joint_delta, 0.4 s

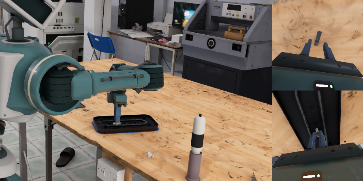R joints 92 15 -101 91 -89 80 -80, 452 -12 33, 1 0 -100, -42 -91 0, 9. L joints 65 77 -64 56 84 -89 -40, 402 659 46, 0 0 -100, 30 95 0, 40. Torso joints 275. Base. Camera -483 -1134 592, 65 71 -28, 75 -66 6

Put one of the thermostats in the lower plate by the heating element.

R492502518497497516496491 L508501502501496490500500 T493 B500500500
